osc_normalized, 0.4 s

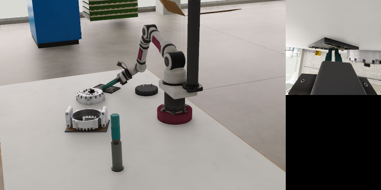R 212 -508 776, 83 -26 -49, 29 96 0, 9. Camera 748 1583 1561, -32 -87 -36, -93 36 -2

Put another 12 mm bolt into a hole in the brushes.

[0.005, -0.002, 0.069, 0.000, 0.000, 0.000, 1.00]
